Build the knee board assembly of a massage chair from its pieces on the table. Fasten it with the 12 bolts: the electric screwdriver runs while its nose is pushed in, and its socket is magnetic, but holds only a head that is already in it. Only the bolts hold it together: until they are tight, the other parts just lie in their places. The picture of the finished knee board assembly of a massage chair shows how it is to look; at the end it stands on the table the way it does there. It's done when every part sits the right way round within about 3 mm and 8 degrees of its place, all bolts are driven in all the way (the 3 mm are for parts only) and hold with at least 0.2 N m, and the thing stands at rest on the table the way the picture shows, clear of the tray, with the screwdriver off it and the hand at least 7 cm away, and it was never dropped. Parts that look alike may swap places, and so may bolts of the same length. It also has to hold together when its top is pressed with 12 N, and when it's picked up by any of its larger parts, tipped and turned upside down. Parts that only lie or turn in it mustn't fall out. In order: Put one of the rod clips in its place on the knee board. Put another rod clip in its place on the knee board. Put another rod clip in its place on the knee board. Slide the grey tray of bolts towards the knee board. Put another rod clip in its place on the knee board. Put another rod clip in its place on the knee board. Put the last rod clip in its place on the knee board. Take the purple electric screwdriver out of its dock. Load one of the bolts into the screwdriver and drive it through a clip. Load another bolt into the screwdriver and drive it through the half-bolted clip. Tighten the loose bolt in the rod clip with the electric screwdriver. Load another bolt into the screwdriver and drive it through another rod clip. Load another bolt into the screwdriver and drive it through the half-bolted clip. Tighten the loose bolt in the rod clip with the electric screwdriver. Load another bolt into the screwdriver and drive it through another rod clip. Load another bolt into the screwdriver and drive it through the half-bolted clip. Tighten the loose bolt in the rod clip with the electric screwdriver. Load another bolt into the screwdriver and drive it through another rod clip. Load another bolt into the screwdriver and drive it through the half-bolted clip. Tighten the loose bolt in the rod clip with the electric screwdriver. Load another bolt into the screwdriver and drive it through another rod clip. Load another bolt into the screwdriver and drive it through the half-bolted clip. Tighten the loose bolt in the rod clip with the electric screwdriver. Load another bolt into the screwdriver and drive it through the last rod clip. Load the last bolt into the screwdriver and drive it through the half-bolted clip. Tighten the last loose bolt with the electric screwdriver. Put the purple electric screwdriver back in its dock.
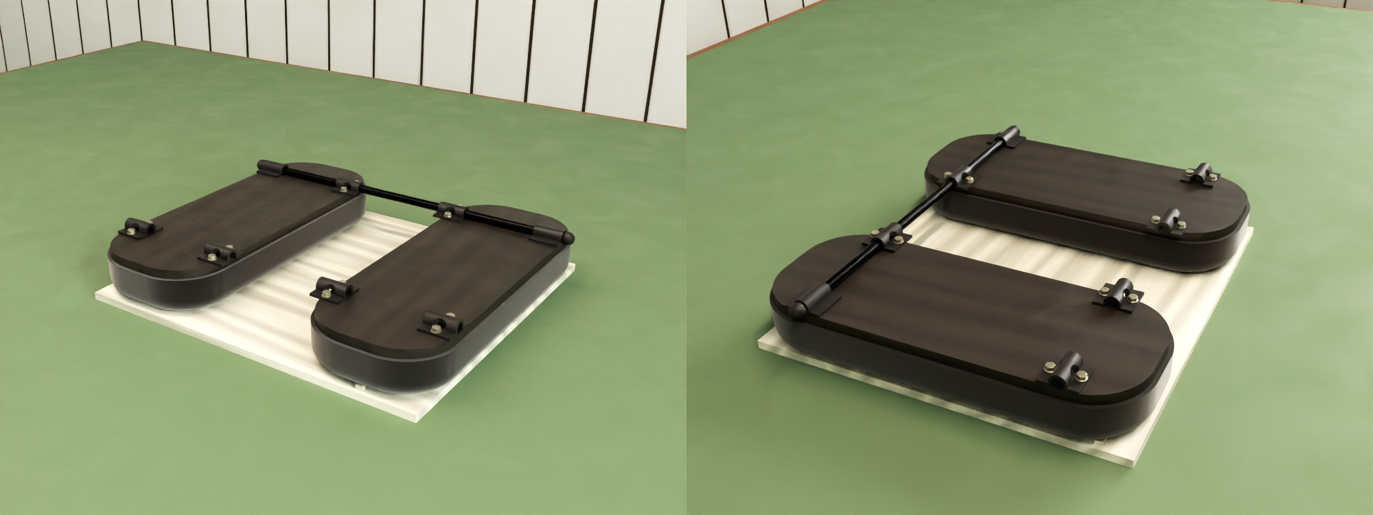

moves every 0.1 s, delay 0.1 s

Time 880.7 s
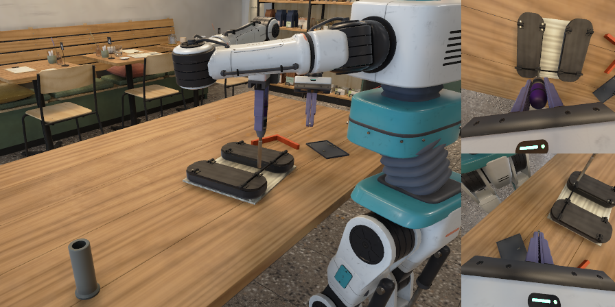C524 R566613568487580441402500522002e647562585 L520593507499600500531500595032e481536444

R480495488482510506500
R481496488483510506500e501514493
R481497489483510507500
R478498487485512507500
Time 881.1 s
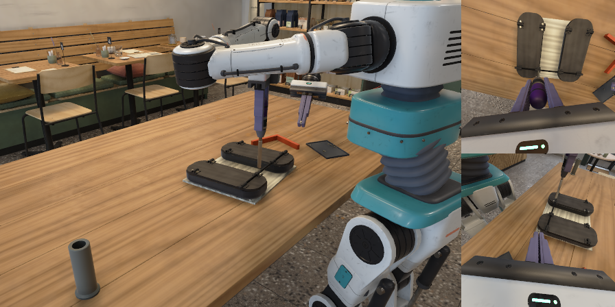C524 R558611563471560425407500536002e646569581 L520593507499600500531500595032e481537444

R472499481489515506500
R466502476494518504500
R461506472497520502500
R460509470499522501500
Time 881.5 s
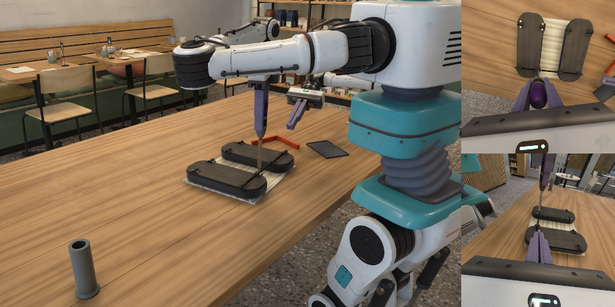C524 R545611554449546427418500557002e649578575 L520593507499600500531500595032e481537444

R460512471500522500500e507516487
R463516474501520501500
R467522477501516501500
R475526483500511501500
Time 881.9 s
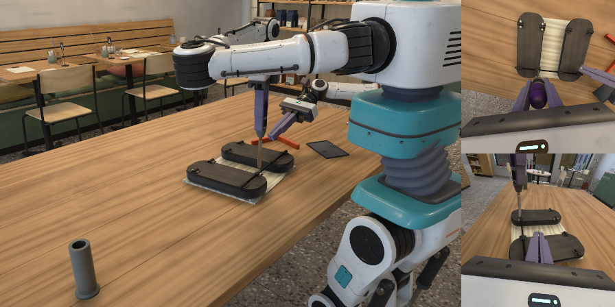C524 R530616543432546443436500577002e651583571 L520593507499600500531500595032e481537444

R487527492500505500500
R495524497
R499519499
R500512500
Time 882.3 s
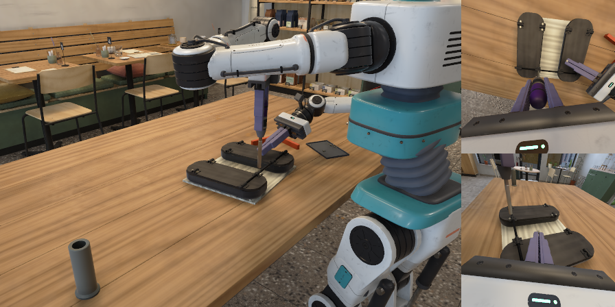C524 R523628538426545450444500583002e647589564 L520593507499600500531500595032e481537444

hold
hold
hold
hold
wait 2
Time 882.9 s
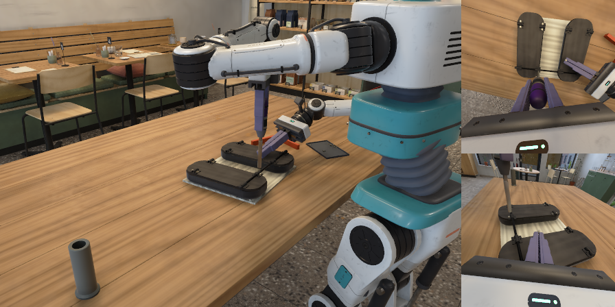C524 R523628539426544450444500583002e647589563 L520593507499600500531500595032e481537444

hold
hold
hold
hold
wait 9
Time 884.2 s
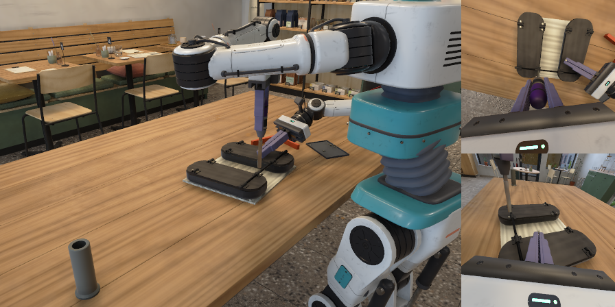C524 R523628539426544450444500583002e647589563 L520593507499600500531500595032e481537444

hold
hold
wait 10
L500495501500499500500
L500487502500497500500
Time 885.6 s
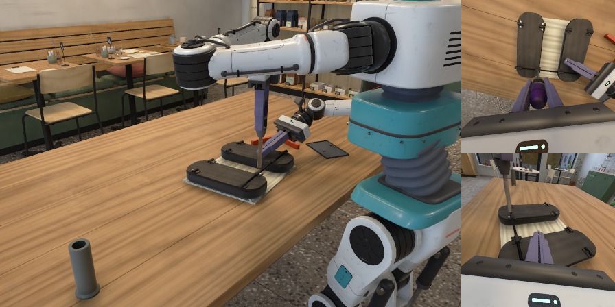C524 R523628539426544450444500583002e647589563 L520593507499600500531500595032e481537444

L500479506500493500500
L501475512500488500500e499489517
L502476519500485500500
L502479524500483500500
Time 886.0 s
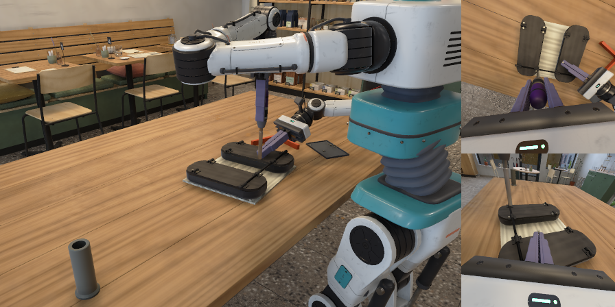C524 R523628539426544450444500583002e647589563 L520583510499600500518500598032e481533451

L503484528500482500500e502485529
Re501500502 L504489532500483500500
L503495534500483500500e505490530
Re501503502 L503501533500482500500
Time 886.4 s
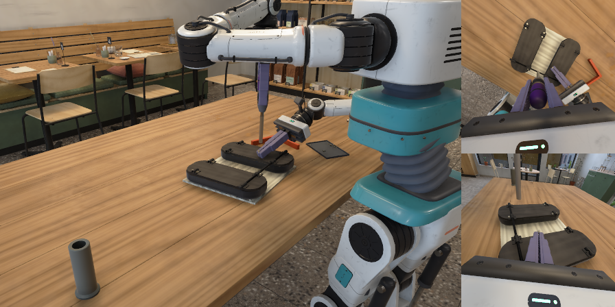C524 R523628539425544450444499583002e647588563 L522578521498600499495501600032e482529462

L502504531501483500500
L503511526501484500500e506503520
L502515521501486500500
L502519513501489500500
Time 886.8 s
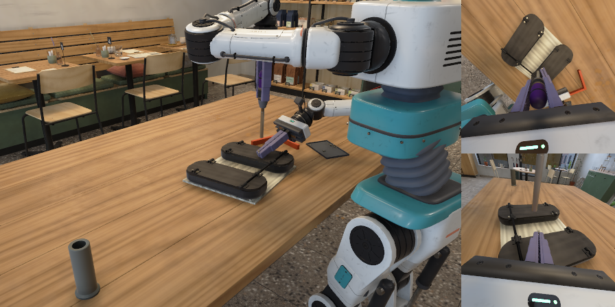C524 R522628539426544450444500583002e647589563 L523581536499600499466501594032e485529475

L501519507500493500500
L501515504500497500500
L501510501
L500504500
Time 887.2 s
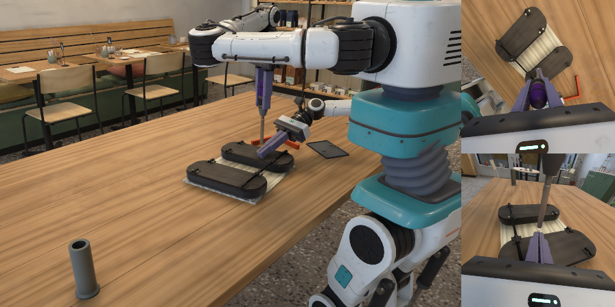C524 R522628539426544450444500583002e647589563 L524588538499600499458501591032e486532476

hold
hold
hold
hold
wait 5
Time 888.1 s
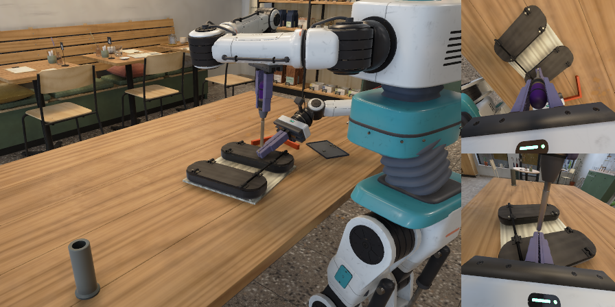C524 R522628539426544450444500583002e647589563 L524589538499600499458501591032e486533476

hold
hold
hold
hold
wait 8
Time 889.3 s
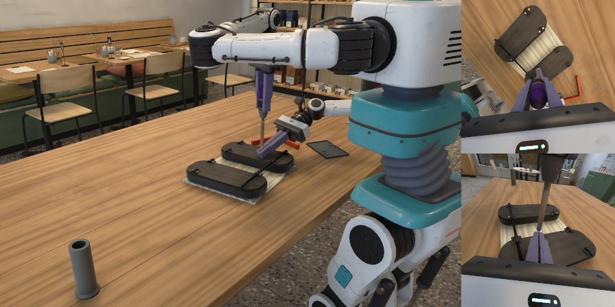C524 R522628539426544450444500583002e647589563 L524589538499600499458501591032e486533476

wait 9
L497501499
L494503498
L493505498
L495506499
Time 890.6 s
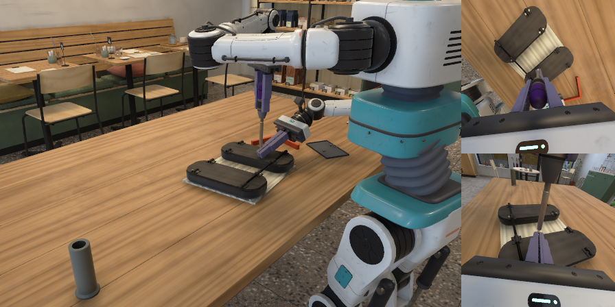C524 R522628539426544450444500583002e647589563 L523590538499600499458500591032e485533474

L498505500
L499503500
L499502500
L499502500
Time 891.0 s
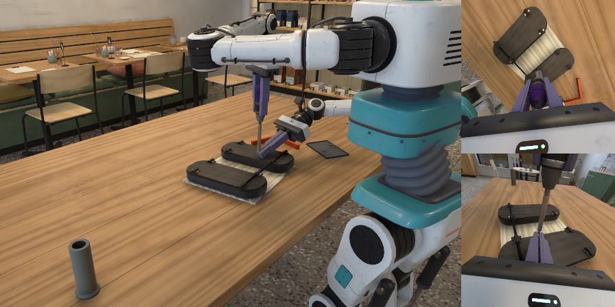C524 R522628539426544450444500583002e647589563 L522592538499600499458501591032e485534474

L498501499
hold
L499501499
L500501499500500501500
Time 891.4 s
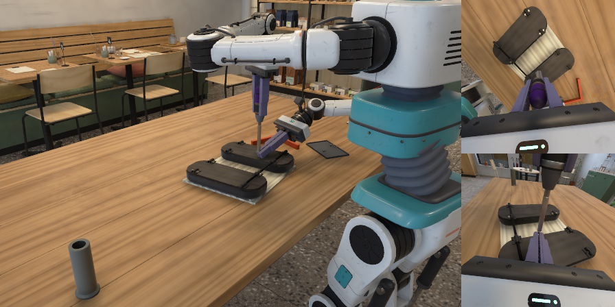C524 R522628539426544450444500583002e647589563 L521592537500600499458500591032e485534473

L502501499
L502501499
L501501501499496500500
L500501502499492499500
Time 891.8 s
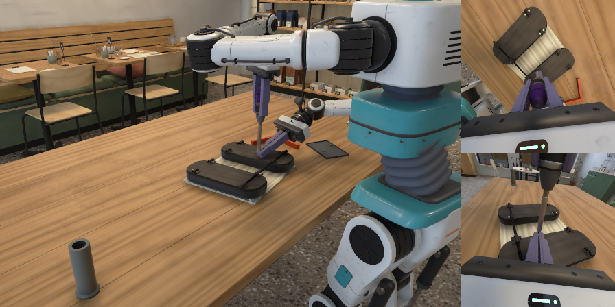C524 R522628539426544450444499583002e647589563 L522592537498600500457499590032e485534474

L499501503500490499500
L499501504500490499500
L498501503501497500500
L498501501501507500500
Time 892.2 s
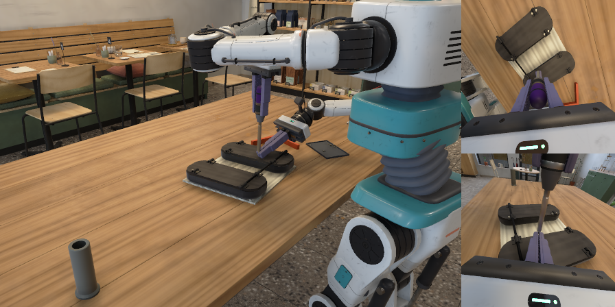C524 R522628539426544450444500583002e647589563 L522592538499600498446501584032e485534475

L497501499502514500500
L497501499501517500500
L499501500501515501500e499497498
L501501501500511501500
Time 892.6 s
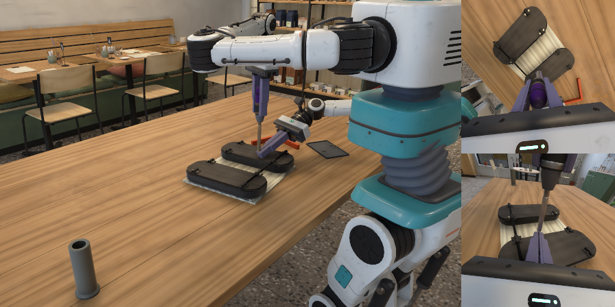C524 R522628539425544450444500583001e647589563 L521592537500600499464501593032e485534473

L501501501500501501500
L500501501500491500500
L499501500501491500500
hold
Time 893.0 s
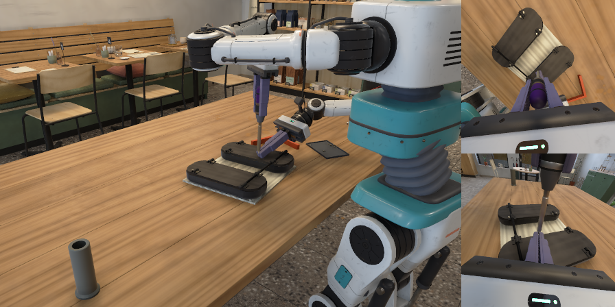C524 R522628539425544450444500583002e647589563 L522592537498600499462500593032e485534474

hold
hold
L499501501500500500500
hold
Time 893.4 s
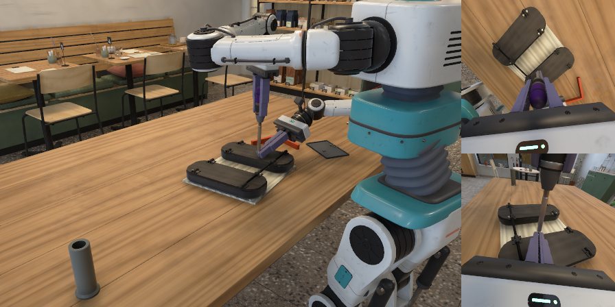C524 R522628539425544450444500583002e647589563 L522592537499600499461500592032e485534474

hold
hold
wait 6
L500501501500505500500
L500501500500512500500
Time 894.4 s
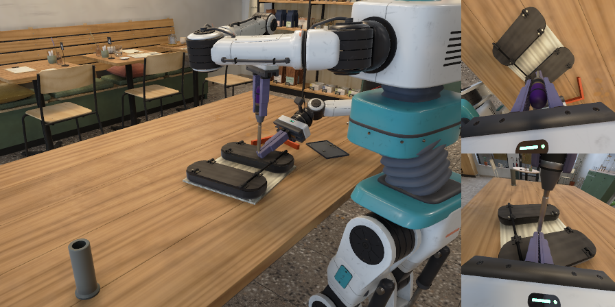C524 R522628539425544450444500583002e647589563 L522592537499600499464500593032e485534474

L500500500500517500500
L500500501500519500500
L499500501500519500500
L499500500500518500500
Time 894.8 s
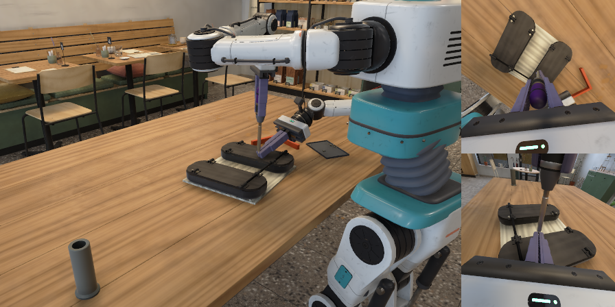C524 R522628539425544450444500583002e647589563 L522592537498600499490501600032e485534474

L499500499501518499500
L500500500500518500500
L500500500500518500500
L500500501500518500500e500496500
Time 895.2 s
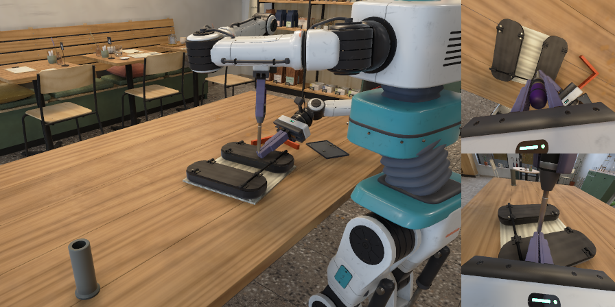C524 R522628539425544450444500583001e647589563 L522592537498600500518500598032e485534473

L500499501500508500500
L500499501500494500500
L500500501500489500500
R502507500501500498500
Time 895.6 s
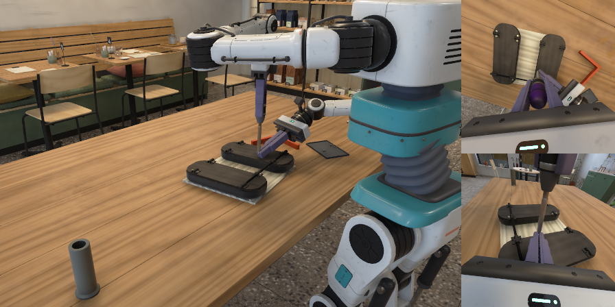C524 R522628539425544450444499583001e647588563 L522593537498600500517500598032e485534474

hold
hold
L499499500
hold
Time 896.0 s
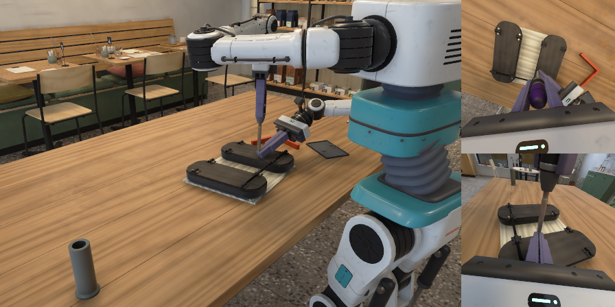C524 R522628539425544450444499583001e647588563 L522593537498600500516500599032e485534474

hold
hold
hold
hold
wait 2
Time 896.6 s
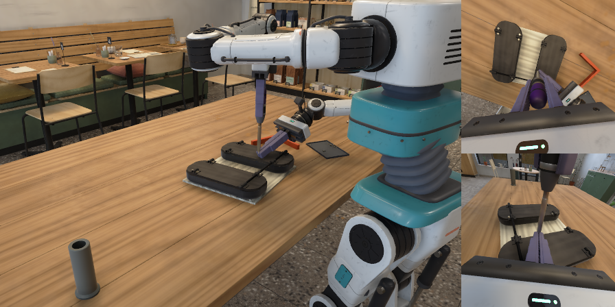C524 R522628539425544450444499583001e647588563 L521593537499600500516500599032e485534473

hold
R502507500501500498514
R502507500501500498507
hold
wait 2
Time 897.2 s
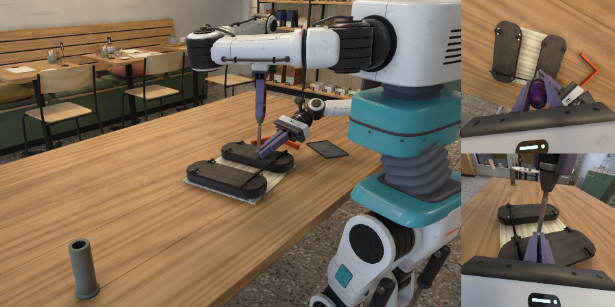C524 R522628539425544450445499583006e647588563 L521593537498600500516500599032e485534473

L500500500
hold
hold
hold
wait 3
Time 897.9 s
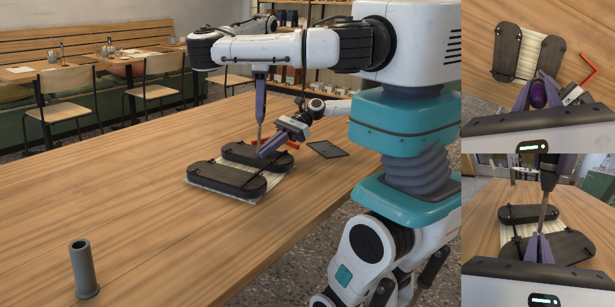C524 R522628539425544450444500583006e647588563 L521593537498600500516500599032e485534473

hold
hold
hold
hold
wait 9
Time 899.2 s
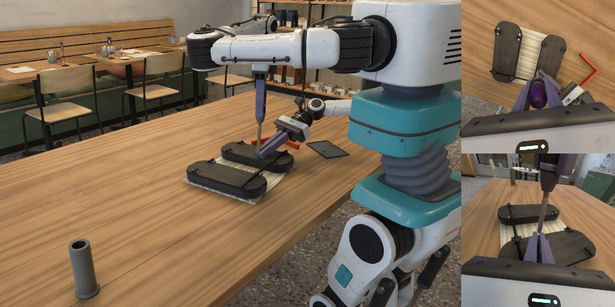C524 R522628539425544450444500583006e647588563 L521593537498600500516500599032e485534473

hold
hold
hold
hold
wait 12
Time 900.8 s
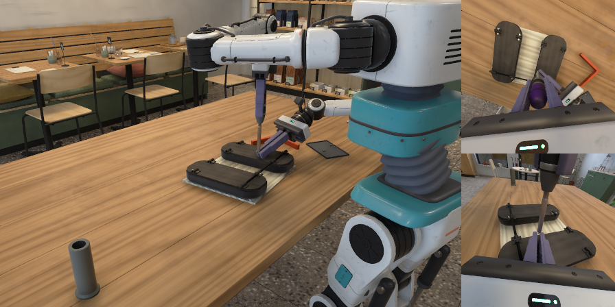C524 R522628539425544450444500583006e647588563 L521593537498600500516500599032e485534473

L500495500
L500487499
L499484490
L497486476
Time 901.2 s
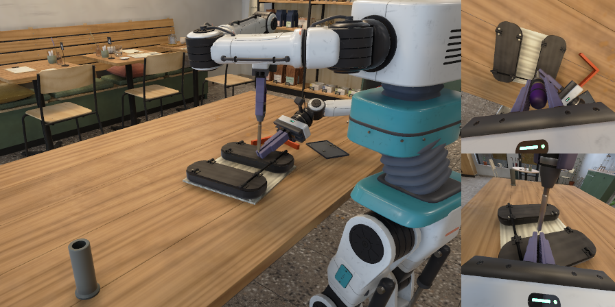C524 R522628539425544450444500583006e647588563 L522589537498600500516500599032e484532472

L496492463
L496497457
L497503458
L498506462
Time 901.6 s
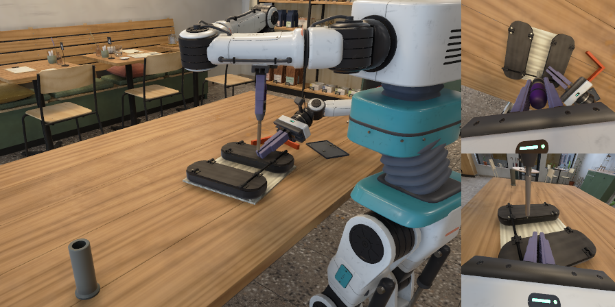C524 R522628538425544450444500583006e647588563 L520586523498600501516499599032e481531460

L499508469
L499509475
L499510484
L500510493
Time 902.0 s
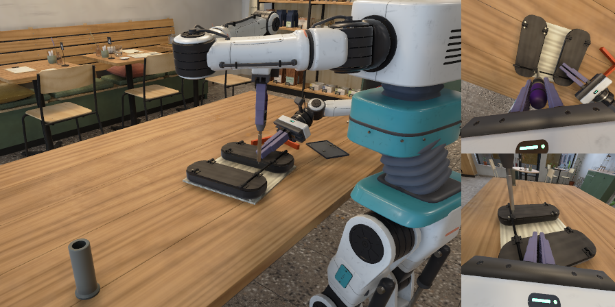C524 R522628538425544450444500583006e647588563 L520590509498600501516500599032e481532446

L500507498
hold
hold
hold
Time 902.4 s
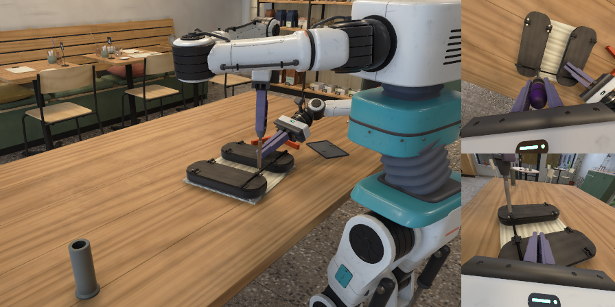C524 R522628538425544450444500583006e647588563 L520593507498600500516500599032e481533444

hold
hold
hold
hold
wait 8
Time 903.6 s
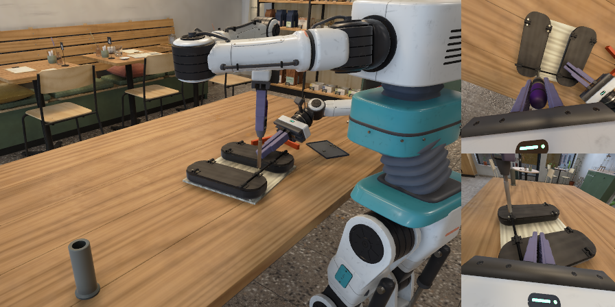C524 R522628538425544450444500583006e647588563 L520593507498600500516500599032e481533444

hold
hold
hold
hold
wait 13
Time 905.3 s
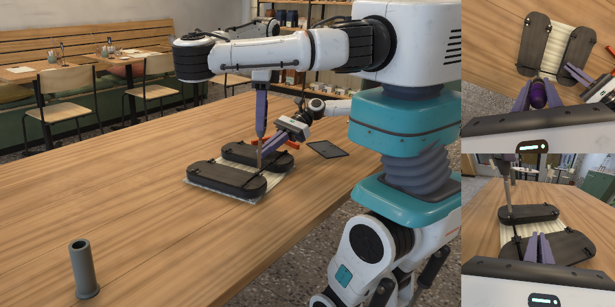C524 R522628538425544450444500583006e647588563 L520593507498600500516500599032e481533444

hold
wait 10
L499500500
L496502501
L492504503
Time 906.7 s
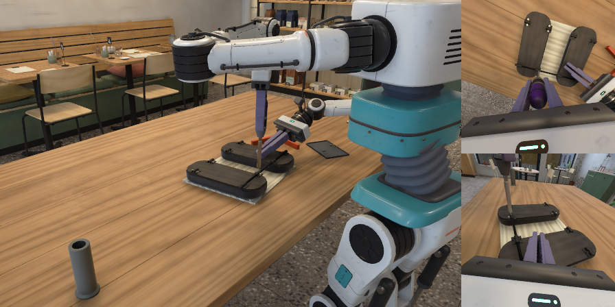C524 R522628538425544450444500583006e647588563 L519593507498600500516500599032e481533444

L492505503
L495505502
L498504501
L499503501
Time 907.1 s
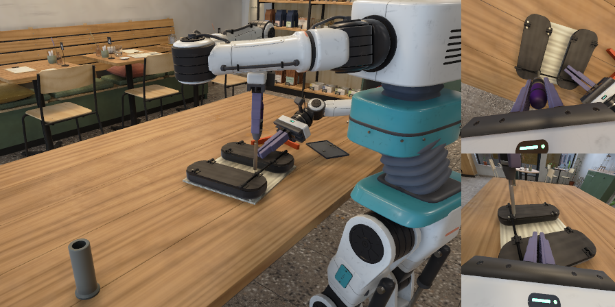C524 R522628538425544450444500583006e647588563 L517596508498600500516500599032e481534443

L500503501
L500502501
L500502501
hold
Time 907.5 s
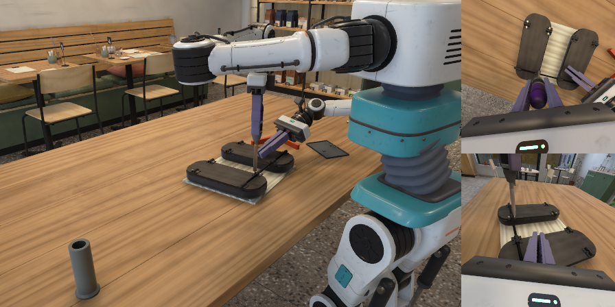C524 R522628538425544450444500583006e647588563 L517597508499600500516500599032e481535443

hold
hold
L500500500
hold
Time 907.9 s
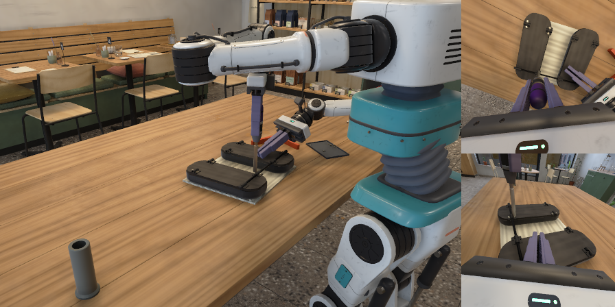C524 R522628538425544450444500583006e647588563 L517597508498600500516500599032e481535443

hold
hold
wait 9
L500500500
L499501500
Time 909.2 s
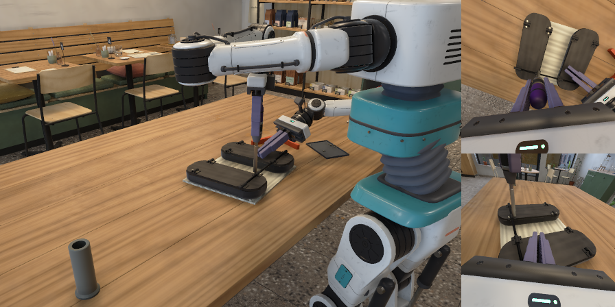C524 R522628538425544450444500583006e647588563 L517597508498600500516500599032e481535443

L499502501
L501501502
L501501503
L501501501
